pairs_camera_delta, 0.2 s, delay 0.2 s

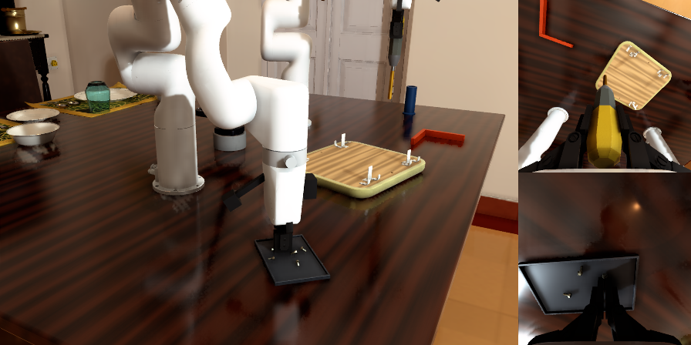R 43 120 885, 0 94 35, -16 -35 92, 2. L 359 -378 1272, -1 94 35, -24 34 -91, 31. Camera 454, 0 -93 -35

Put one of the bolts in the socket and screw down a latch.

R: position x=+0 y=-3 z=-1 grip=-2 | L: position x=-1 y=+0 z=-2 grip=-31
